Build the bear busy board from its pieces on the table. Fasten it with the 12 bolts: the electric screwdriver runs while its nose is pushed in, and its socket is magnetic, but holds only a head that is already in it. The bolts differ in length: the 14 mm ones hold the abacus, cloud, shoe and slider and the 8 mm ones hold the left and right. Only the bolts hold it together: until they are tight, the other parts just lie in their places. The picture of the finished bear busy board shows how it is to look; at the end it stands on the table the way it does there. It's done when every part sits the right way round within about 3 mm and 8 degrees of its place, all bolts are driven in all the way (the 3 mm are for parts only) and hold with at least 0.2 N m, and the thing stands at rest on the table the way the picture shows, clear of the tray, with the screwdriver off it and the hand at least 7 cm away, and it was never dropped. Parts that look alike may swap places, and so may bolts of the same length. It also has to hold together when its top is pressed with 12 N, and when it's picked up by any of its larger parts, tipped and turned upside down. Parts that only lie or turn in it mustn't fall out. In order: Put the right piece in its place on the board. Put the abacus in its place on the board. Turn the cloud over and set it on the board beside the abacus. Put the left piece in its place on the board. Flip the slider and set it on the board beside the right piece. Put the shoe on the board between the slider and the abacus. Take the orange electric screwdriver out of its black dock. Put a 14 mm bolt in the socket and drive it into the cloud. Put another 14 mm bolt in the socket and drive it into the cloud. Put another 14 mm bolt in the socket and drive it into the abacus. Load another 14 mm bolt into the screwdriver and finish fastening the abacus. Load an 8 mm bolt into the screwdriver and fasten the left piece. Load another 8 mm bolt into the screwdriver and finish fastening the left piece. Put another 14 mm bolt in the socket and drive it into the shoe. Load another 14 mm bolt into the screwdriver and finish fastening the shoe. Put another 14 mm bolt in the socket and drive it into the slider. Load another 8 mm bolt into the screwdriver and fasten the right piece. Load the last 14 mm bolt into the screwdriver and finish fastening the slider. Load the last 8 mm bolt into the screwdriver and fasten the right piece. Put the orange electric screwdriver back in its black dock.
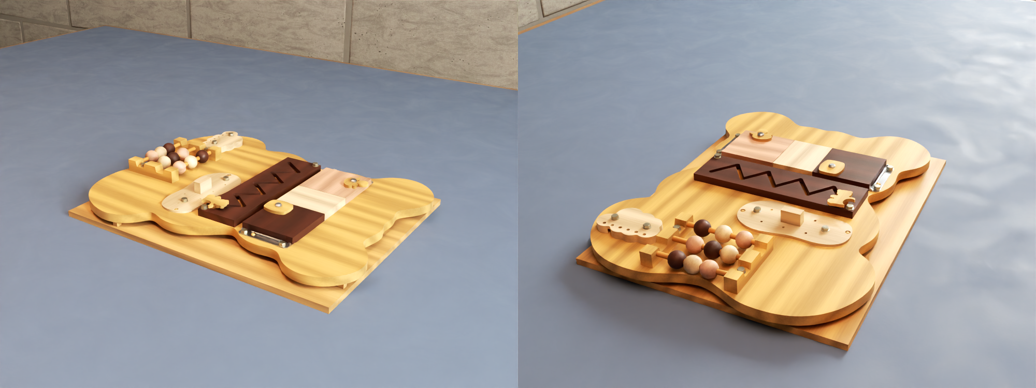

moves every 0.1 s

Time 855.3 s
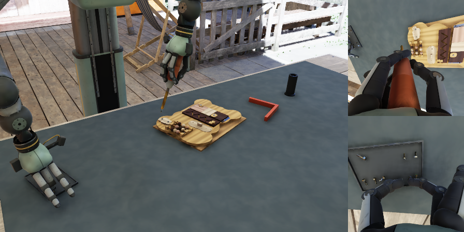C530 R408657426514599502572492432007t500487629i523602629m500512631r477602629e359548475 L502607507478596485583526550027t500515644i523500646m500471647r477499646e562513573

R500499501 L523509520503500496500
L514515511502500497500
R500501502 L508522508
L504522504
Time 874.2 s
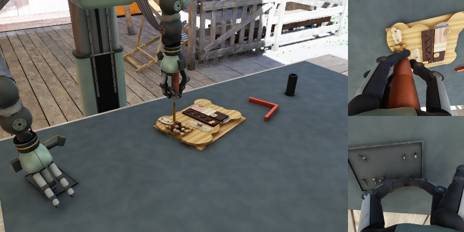C530 R408658426514599502572492432007t500487629i523602629m500512631r477602629e360547475 L503622509507600502585493552027t500515644i523500646m500471647r477499646e547518551

hold
hold
hold
hold
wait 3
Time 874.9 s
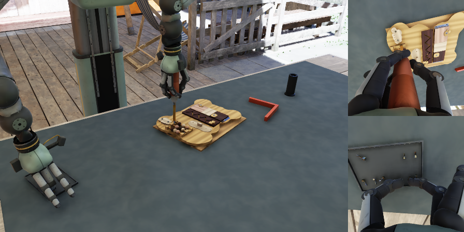C530 R408658426514599502572492432007t500487629i523602629m500512631r477602629e360547475 L503622509507600502585493552027t500515644i523500646m500471647r477499646e547518551

hold
hold
hold
hold
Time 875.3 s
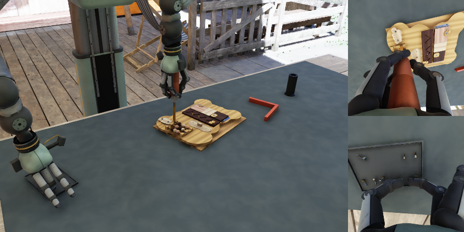C530 R408658426514599502572492432007t500487629i523602629m500512631r477602629e360547475 L503622509507600502585493552027t500515644i523500646m500471647r477499646e547518551

hold
hold
hold
hold
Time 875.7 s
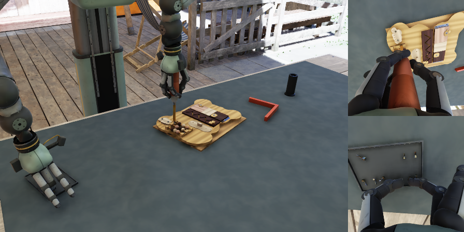C530 R408658426514599502572492432007t500487629i523602629m500512631r477602629e360547475 L503622509507600502585493552027t500515644i523500646m500471647r477499646e547518551

hold
hold
hold
hold
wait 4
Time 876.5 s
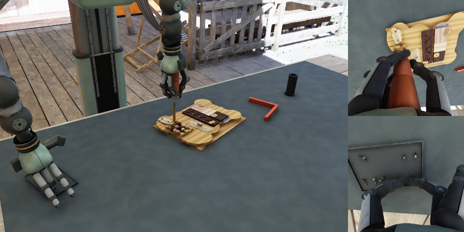C530 R408658426514599502572492432007t500487629i523602629m500512631r477602629e360547475 L503622509507600502585493552027t500515644i523500646m500471647r477499646e547518551

hold
hold
hold
hold
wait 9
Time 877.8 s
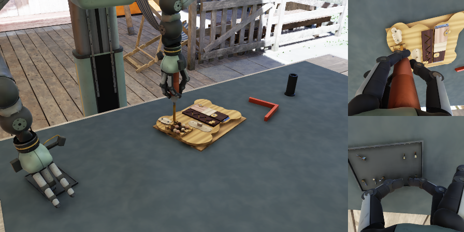C530 R408658426514599502572492432007t500487629i523602629m500512631r477602629e360547475 L503622509507600502585493552027t500515644i523500646m500471647r477499646e547518551

hold
hold
hold
hold
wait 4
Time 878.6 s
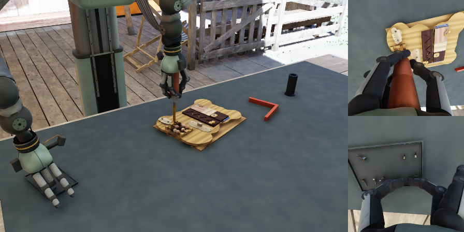C530 R408658426514599502572492432007t500487629i523602629m500512631r477602629e360547475 L503622509507600502585493552027t500515644i523500646m500471647r477499646e547518551

hold
hold
hold
hold
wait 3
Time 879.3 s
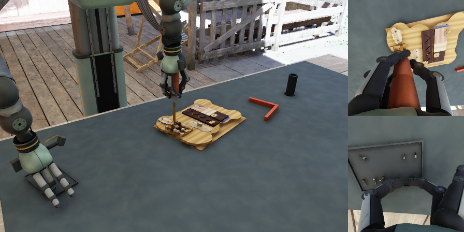C530 R408658426514599502572492432007t500487629i523602629m500512631r477602629e360547475 L503622509507600502585493552027t500515644i523500646m500471647r477499646e547518551

hold
hold
hold
hold
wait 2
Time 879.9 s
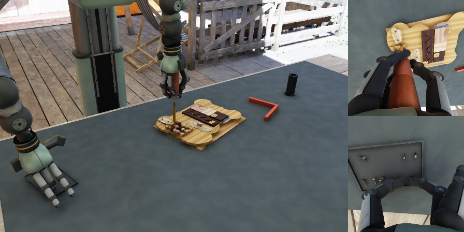C530 R408658426514599502572492432007t500487629i523602629m500512631r477602629e360547475 L503622509507600502585493552027t500515644i523500646m500471647r477499646e547518551

hold
hold
hold
hold
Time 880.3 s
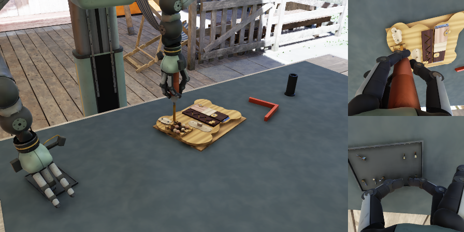C530 R408658426514599502572492432007t500487629i523602629m500512631r477602629e360547475 L503622509507600502585493552027t500515644i523500646m500471647r477499646e547518551

hold
hold
hold
hold
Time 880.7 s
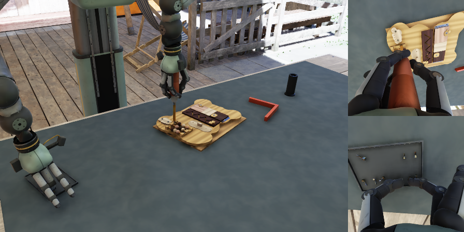C530 R408658426514599502572492432007t500487629i523602629m500512631r477602629e360547475 L503622509507600502585493552027t500515644i523500646m500471647r477499646e547518551

hold
hold
hold
hold
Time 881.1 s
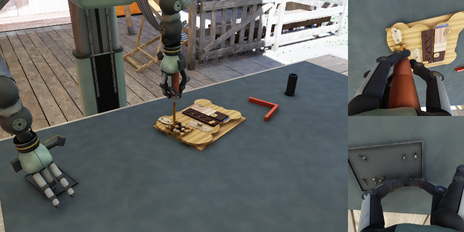C530 R408658426514599502572492432007t500487629i523602629m500512631r477602629e360547475 L503622509507600502585493552027t500515644i523500646m500471647r477499646e547518551

hold
hold
hold
hold
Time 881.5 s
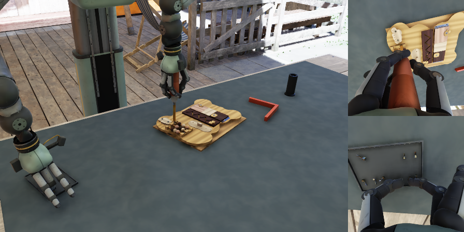C530 R408658426514599502572492432007t500487629i523602629m500512631r477602629e360547475 L503622509507600502585493552027t500515644i523500646m500471647r477499646e547518551

hold
hold
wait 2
R501498500500508500500
R501497497501520501500
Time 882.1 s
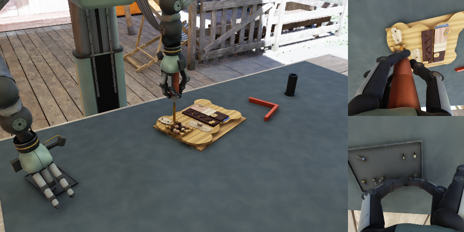C530 R408657425514599502569492428007t500487629i523602629m500512631r477602629e360547475 L503622509507600502585493552027t500515644i523500646m500471647r477499646e547518551

R502497497502525502500
R502497497502525501500
R501498499501518501500
hold
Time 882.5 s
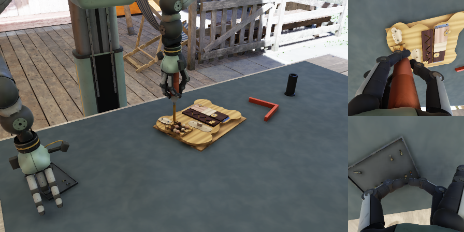C530 R409657423512599500541495409007t500487629i523602629m500512631r477602629e361549475 L503622509507600502585493552027t500515644i523500646m500471647r477499646e547518551

R501498502
hold
hold
hold
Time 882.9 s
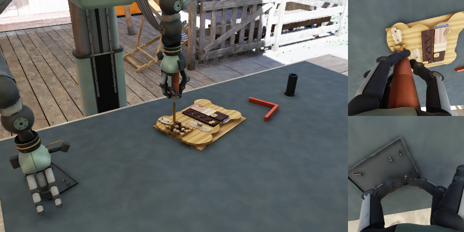C530 R409657424512599500541495409007t500487629i523602629m500512631r477602629e361549475 L503622509507600502585493552027t500515644i523500646m500471647r477499646e547518551

hold
hold
hold
hold
hold
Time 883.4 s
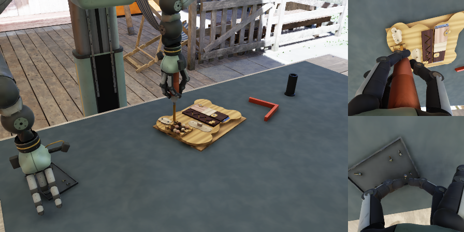C530 R409657423512599500541495409007t500487629i523602629m500512631r477602629e361549475 L503622509507600502585493552027t500515644i523500646m500471647r477499646e547518551

hold
hold
hold
hold
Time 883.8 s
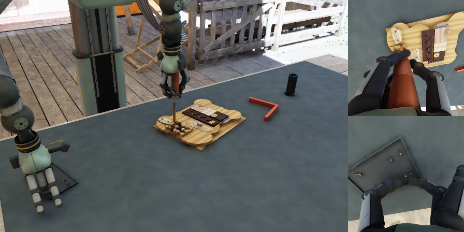C530 R409657423512599500541495409007t500487629i523602629m500512631r477602629e361549475 L503622509507600502585493552027t500515644i523500646m500471647r477499646e547518551

hold
hold
hold
hold
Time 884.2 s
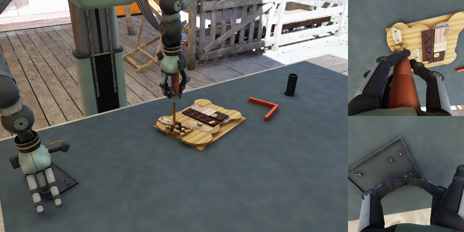C530 R409657423512599500541495409007t500487629i523602629m500512631r477602629e361549475 L503622509507600502585493552027t500515644i523500646m500471647r477499646e547518551

hold
hold
hold
hold
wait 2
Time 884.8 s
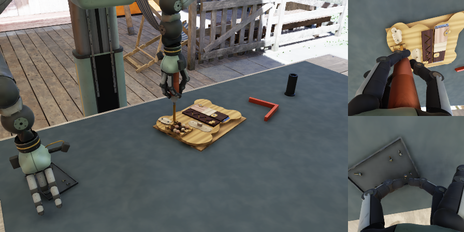C530 R409657423512599500541495409007t500487629i523602629m500512631r477602629e361549475 L503622509507600502585493552027t500515644i523500646m500471647r477499646e547518551

hold
hold
hold
hold
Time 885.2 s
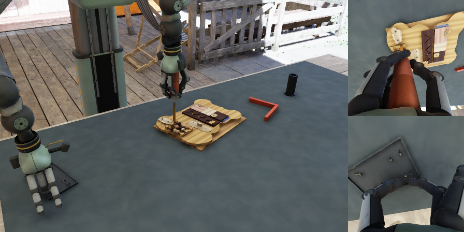C530 R409657423512599500541495409007t500487629i523602629m500512631r477602629e361549475 L503622509507600502585493552027t500515644i523500646m500471647r477499646e547518551

hold
hold
hold
hold
hold
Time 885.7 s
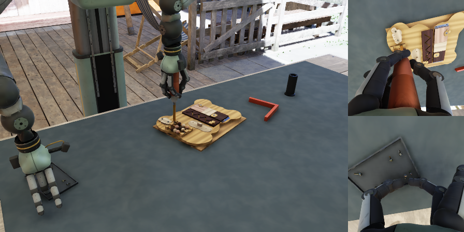C530 R409657423512599500541495409007t500487629i523602629m500512631r477602629e361549475 L503622509507600502585493552027t500515644i523500646m500471647r477499646e547518551

hold
hold
hold
hold
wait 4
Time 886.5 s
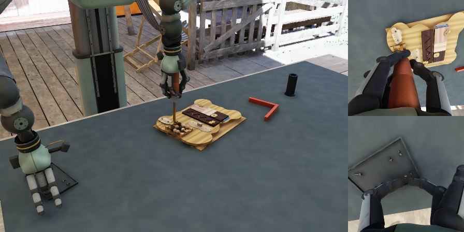C530 R409657423512599500541495409007t500487629i523602629m500512631r477602629e361549475 L503622509507600502585493552027t500515644i523500646m500471647r477499646e547518551

hold
hold
hold
hold
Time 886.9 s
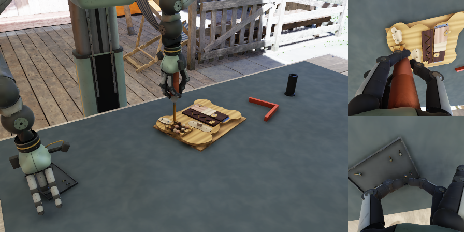C530 R409657423512599500541495409007t500487629i523602629m500512631r477602629e361549475 L503622509507600502585493552027t500515644i523500646m500471647r477499646e547518551

hold
hold
hold
hold
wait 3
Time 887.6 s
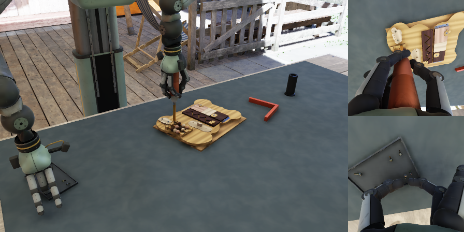C530 R409657423512599500541495409007t500487629i523602629m500512631r477602629e361549475 L503622509507600502585493552027t500515644i523500646m500471647r477499646e547518551

L500499501
L500501501
L500503502
L500502502
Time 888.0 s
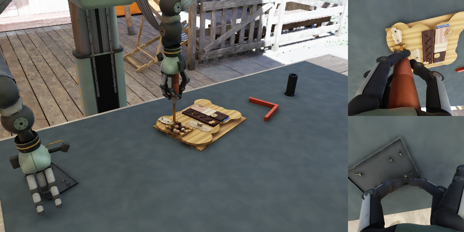C530 R409657423512599500541495409007t500487629i523602629m500512631r477602629e361549475 L503623509507600502585493552027t500515644i523500646m500470647r477499646e547518551

L500501501
L500501501
L500502502
L500503502
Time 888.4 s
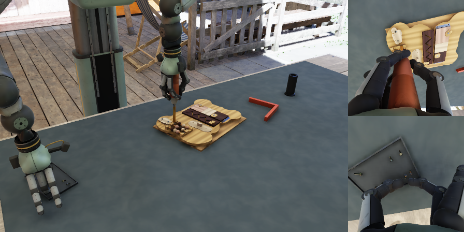C530 R409657424512599500541495409007t500487629i523602629m500512631r477602629e361549475 L503624509507600502585493552027t500515644i523500646m500471647r477499646e547519551

hold
hold
L501502502
L501503502
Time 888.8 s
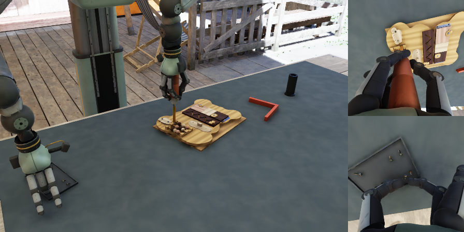C530 R409657424512599500541495409007t500487629i523602629m500512631r477602629e361549475 L503624509507600502585493552027t500515644i523500646m500471647r477500646e547519551

hold
hold
hold
hold
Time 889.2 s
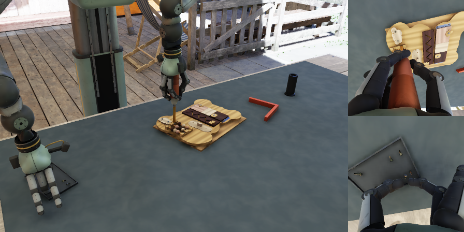C530 R409657424512599500541495409007t500487629i523602629m500512631r477602629e361549475 L503624509507600502585493552027t500515644i523500646m500471647r477500646e547519551

hold
Le502529508
L500502502
R501500501500501500500 L501504502r500499500
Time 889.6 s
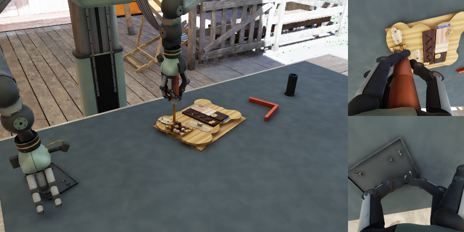C530 R409657423512599500541495409007t500487629i523602629m500512631r477602629e362548476 L503624509507600502585493552027t500515644i523500646m500471647r477500646e548526553

R500505502500502500500
R499509501501504500500
R499510501
R500508502
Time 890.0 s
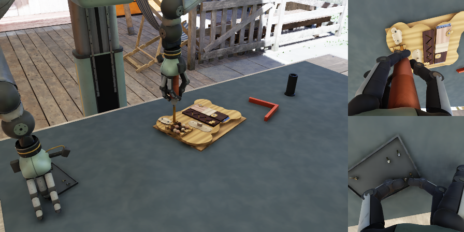C530 R409660423512599501537496407006t500487628i523602629m500511630r477602629e364550476 L503624509507600502585493552027t500515644i523500646m500471647r477499645e547526553

R501507502 L501503502
R500507502
Rt500498502m500501501
Rt500498503m500502502 L500504501501500500500
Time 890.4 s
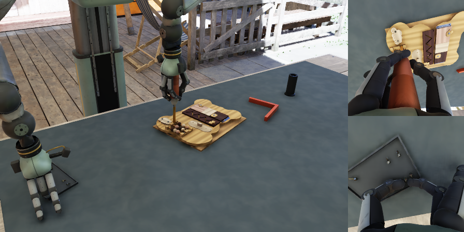C530 R409661423512599500537496407005t500488627i523602629m500511629r477602629e365551476 L503625509507600502585493552027t500515644i523500646m500471647r477499645e547526553

hold
Rt500497504
Rm500503503
Rt500499503m500500502
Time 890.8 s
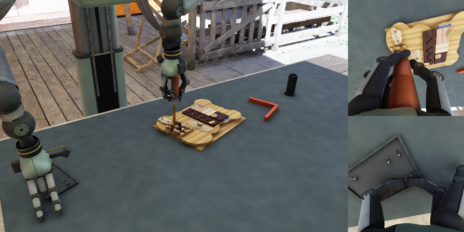C530 R409661423512599500537496407005t500488627i523602629m500511629r477602629e365551476 L503625509507600502585493552027t500515644i523500646m500471647r477499645e547527553

Rt500499502m500500501
Rt500501501i500497503m500497499r500497503 L500504501
R500505502t500502500i500494505m500495498r500494505
Ri500494505r500494505
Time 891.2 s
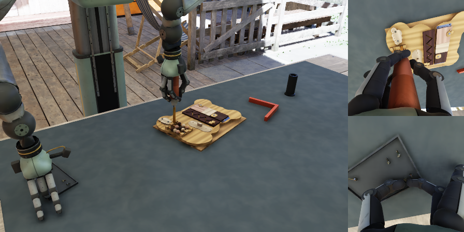C530 R409661423512599500537496407002t500489626i523599633m500508628r477599632e365551476 L503625509507600502585493552027t500515644i523500646m500471647r477499645e547527553

Ri500494505r500494505
R499505502i500494505r500494505
R499506503t500501501i500494505r500494505
Ri500494504m500498500r500492505 L500503502
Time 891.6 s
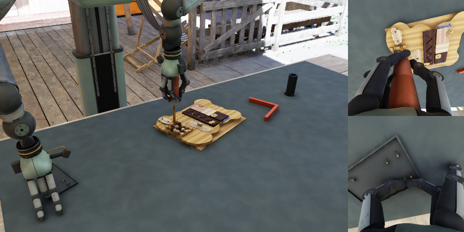C530 R409661423513599499537495407000t500490625i523592638m500507627r477596635e365551476 L503625509507600502585493552027t500515644i523500646m500471647r477499645e547527553

Rr500492505
Ri500498501m500498500r500493505
Rt500501502 L501504502
hold
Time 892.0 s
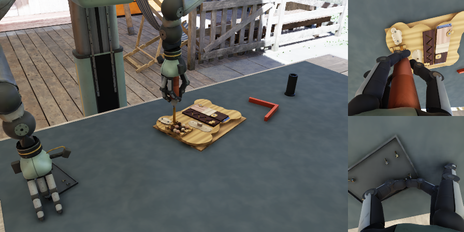C530 R409661423513599499537494407000t500491625i523589640m500506627r477595635e364551476 L503625509507600502585493552027t500515644i523500646m500471647r477499645e547527553

Rm500498500e505525511
hold
Rm500497500r500493505
R498504505
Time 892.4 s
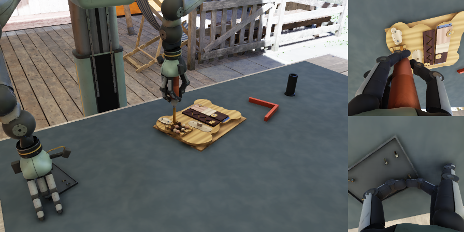C530 R409661423513599499537494407000t500491626i523588641m500507628r477595636e363557479 L503625509507600502585493552027t500515644i523500646m500471647r477499645e547527553

R499501505r500494504
R499498505t500501501m500496499 L500503502
R499493505t500502500 L500503502
R499488504t500503499m500496498r500494504
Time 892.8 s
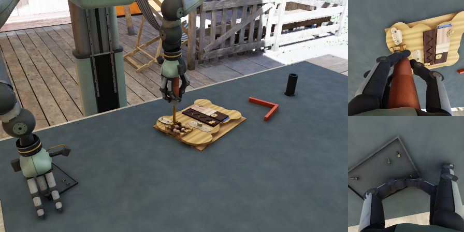C530 R409659424512599500537495407000t500491627i523585642m500506629r477590639e362556479 L503626509507600503585493552027t500515644i523500646m500471647r477500645e547527553

R499484502r500494504
R500488501t500503499r500495503 Lr500499501
R501494501m500495498
L501504502i500499500
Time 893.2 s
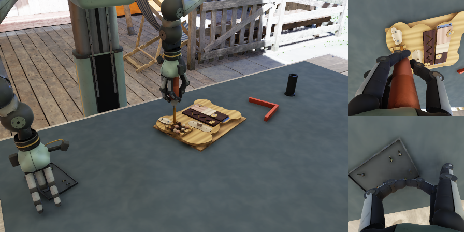C530 R409655424512599500537496407000t500491628i523585643m500506629r477585642e361555478 L503626509507600502585493552027t500515644i523500646m500471647r477499646e547527553

Rm500495497r500498501
Rt500504498r500498501
Rr500498501
Rr500498501
Rr500498501
hold
Rt500503498
Rr500499500
hold
Rr500498500
Rr500497501
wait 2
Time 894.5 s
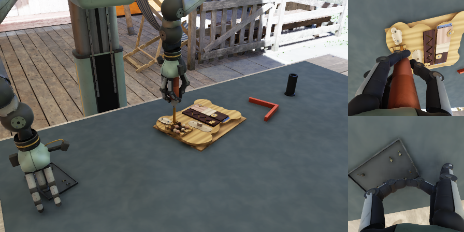C530 R409655424512599501537496407000t500492628i523585643m500506630r477578645e361555478 L503626509507600503585493552027t500515644i523500646m500471647r477499646e547527553

hold
hold
hold
hold
hold
hold
hold
hold
hold
hold
hold
hold
hold
hold
hold
hold
hold
hold
hold
Rm500495497 L500503503
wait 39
Rt500504498
hold
hold
hold
hold
hold
hold
hold
hold
hold
R500493501 L501500502e499496498
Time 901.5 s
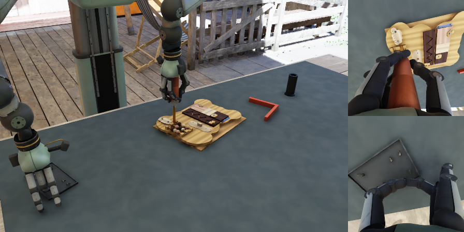C530 R409655424512599501537496407000t500492628i523584643m500506630r477578645e361555478 L503626509507600502585493552027t500515644i523500646m500471647r477499646e547527553

R501484501 L501495502
R502477503501499498500 L500488502e500484497
R502474506503499495500 L500481501r500501499e500475496
R504475510505498492500 L499469499e499465495
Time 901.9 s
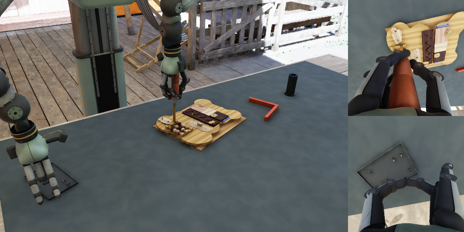C530 R410647424516599503538496407000t500492628i523584643m500506630r477578645e357552478 L503621509507600502585493552027t500515644i523500646m500470647r477499646e547521552

R505480515507496488500e492495500 L496464498499500501500e497460495
R507485519510495485500 L488468492498500504500r500500501e496468496
R509488521512495481500e498495500 L480478482496500507500
R510492523512494480500e497500498 L473489476495500510500e495500495
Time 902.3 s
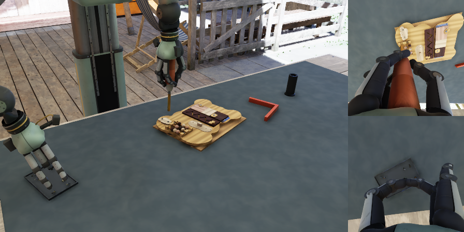C530 R413640432536592517543500410000t500492628i523584643m500506630r477578645e353549479 L497609505502600499586499552027t500515644i523500646m500470647r477499646e546508550

R509491522512494479500e499499497 L469493471493500511500r500501499
R508488519511495480500 L466492467492500512500e495512494
R506492518509496483500e508498496 L465496469492500513500
R505494514506498489500 L464497468492500513500
